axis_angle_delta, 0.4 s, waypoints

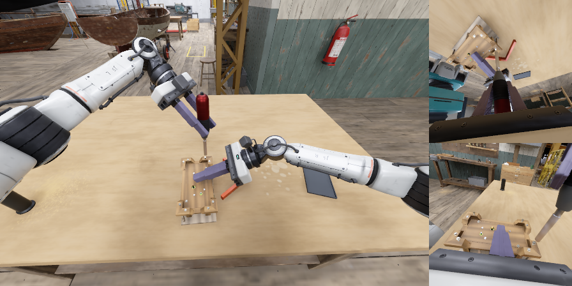R 446 42 847, -5 89 -46, 100 5 0, 0. L 523 6 992, -36 -63 -69, 87 -50 0, 36. Base. Camera 152 -3 1276, 73 -2 -68, -3 -100 0

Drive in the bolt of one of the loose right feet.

right position: -0.1 -0.1 -0.6; rotation: -0.98 0.18 0.07 0.8
left position: 0.0 0.0 -0.3; gripper: 0.0
base: 0.0 0.0 0.0
